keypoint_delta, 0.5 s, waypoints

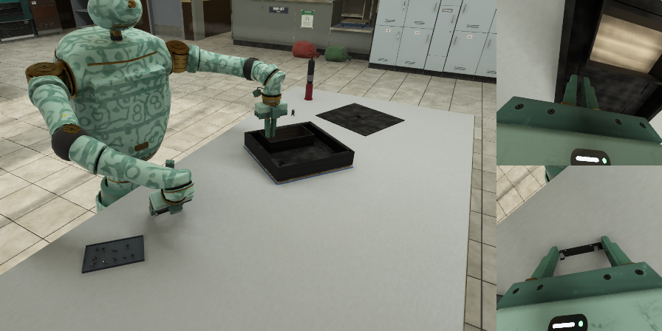R -249 632 845, -34 76 56, 85 0 52, 80. L 81 536 1166, 0 100 0, 93 0 38, 10. Base. Camera 1407, 0 50 87, 100 0 0

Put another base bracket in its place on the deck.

R487484522529529469512530459 L500500500 B500500500
